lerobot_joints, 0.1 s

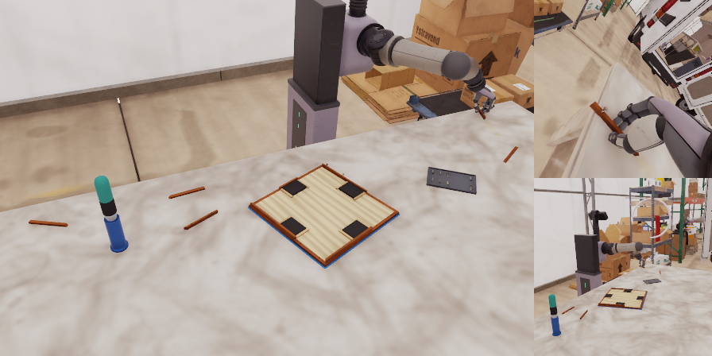R joints 121 74 38 119 -134 -55 83, 477 -288 12, -1 1 -100, 93 -36 -1, 12, tips 12 27 104, 20 52 105, 5 52 105, -8 34 56. Torso joints 662. Base. Camera -862 -1488 914, 28 74 -61, 94 -35 0
{"j1.pos": 121.3, "j2.pos": 74.2, "j3.pos": 37.8, "j4.pos": 118.9, "j5.pos": -133.9, "j6.pos": -55.3, "j7.pos": 82.7, "grip.pos": 15, "thumb_x.pos": 12.4, "thumb_y.pos": 27.4, "thumb_z.pos": 104.1, "index_x.pos": 19.9, "index_y.pos": 51.7, "index_z.pos": 105.3, "middle_x.pos": 5.3, "middle_y.pos": 51.7, "middle_z.pos": 105.4, "ring_x.pos": -8.3, "ring_y.pos": 34.0, "ring_z.pos": 55.6, "t1.pos": 662.1, "forward.pos": 0.0, "left.pos": 0.0, "turn_left.pos": 0.0}

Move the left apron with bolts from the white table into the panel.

{"j1.pos": 121.2, "j2.pos": 74.2, "j3.pos": 37.8, "j4.pos": 118.8, "j5.pos": -133.9, "j6.pos": -55.1, "j7.pos": 82.7, "grip.pos": 7, "thumb_x.pos": 12.3, "thumb_y.pos": 31.2, "thumb_z.pos": 104.2, "index_x.pos": 20.0, "index_y.pos": 46.7, "index_z.pos": 105.3, "middle_x.pos": 5.3, "middle_y.pos": 46.7, "middle_z.pos": 105.4, "ring_x.pos": -8.3, "ring_y.pos": 34.0, "ring_z.pos": 55.7, "t1.pos": 662.1, "forward.pos": -0.1, "left.pos": 0.0, "turn_left.pos": 0.0}
